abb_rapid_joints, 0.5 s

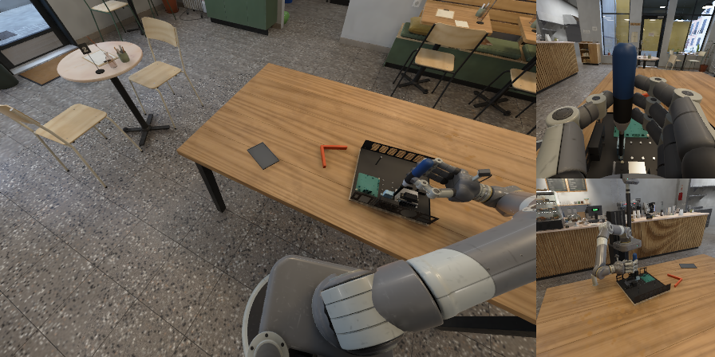R joints 62 68 18 68 -10 143 -102, 530 -262 183, 18 98 -1, 98 -18 -2, 26, tips 0 -29 175, 30 20 177, 0 20 178, -30 20 178. Torso joints 684. Base. Head 12 56. Camera 10 171 782, 55 12 -83, 21 -98 0
MoveAbsJ [62.1,67.7,18.1,68.0,-9.7,143.3,-101.7], vmax, fine, tool0;
g_MoveTo 25.7;
Set_thumb [0.0,-29.5,175.2];
Set_index [30.3,19.6,177.2];
Set_middle [0.0,19.5,177.8];
Set_ring [-30.3,19.9,177.6];
Set_torso [684.5];
Set_base [0.0,0.0,0.0];
Set_head [12.0,56.0];

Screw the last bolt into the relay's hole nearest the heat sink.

MoveAbsJ [62.0,67.9,18.0,68.0,-9.6,143.0,-101.6], vmax, fine, tool0;
g_MoveTo 10.9;
Set_thumb [0.0,-5.8,166.8];
Set_index [30.3,8.5,173.2];
Set_middle [0.0,5.3,171.8];
Set_ring [-30.3,6.9,173.1];
